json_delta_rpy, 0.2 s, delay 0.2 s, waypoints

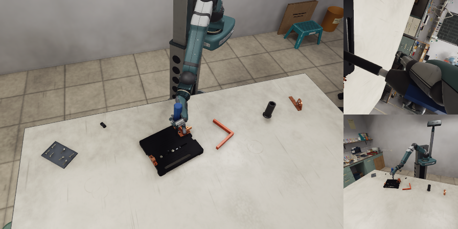R 238 -726 201, -37 -83 -43, 92 -40 -1, 0, tips 66 96 79, 21 35 83, 5 31 73. Base. Camera 612 -1255 1047, -36 54 -76, 83 56 0

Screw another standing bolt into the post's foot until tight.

{"arm": {"position": {"x": 9.9, "y": -41.6, "z": -35.0}, "rotation": {"roll": 0.2, "pitch": 0.1, "yaw": 1.4}, "thumb": {"thumb_x": -2.2, "thumb_y": -0.3, "thumb_z": 1.5}, "index": {"index_x": 0.8, "index_y": 0.0, "index_z": -10.2}, "middle": {"middle_x": 0.5, "middle_y": 3.6, "middle_z": -9.8}}, "base": {"forward": -0.8, "left": 0.0, "turn_left": 0.0}}
